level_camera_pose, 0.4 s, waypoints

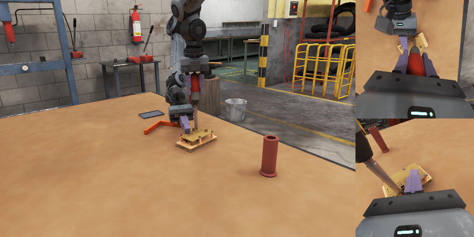R 19 345 850, 20 35 -91, -98 0 -22, 0. L 54 210 885, 1 100 0, 100 -1 4, 35. Base. Camera 400, -1 33 94, 100 4 0
R505586462520535409402500478000 L513553471501600500600499504035 B500500500

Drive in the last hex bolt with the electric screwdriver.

R505588464520537409402500478000 L514555471501600500600499504000
